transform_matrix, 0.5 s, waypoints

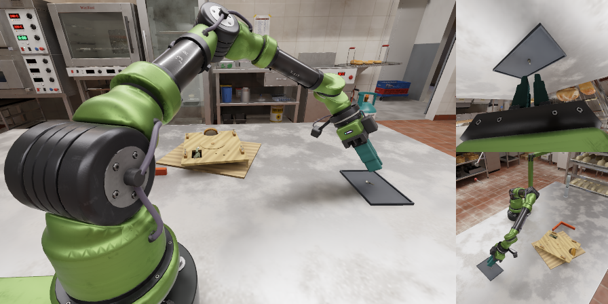R 274 -494 60, -37 -50 -79, 80 -60 0, 13. Camera -174 -122 314, 90 -2 -43, -3 -100 -1
matrix: 0.472 0.801 -0.368 0.274 0.630 -0.598 -0.496 -0.494 -0.617 0.002 -0.787 0.060; gripper: 0.013

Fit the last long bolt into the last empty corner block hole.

matrix: 0.484 0.790 -0.376 0.273 0.623 -0.613 -0.486 -0.493 -0.615 0.001 -0.789 0.019
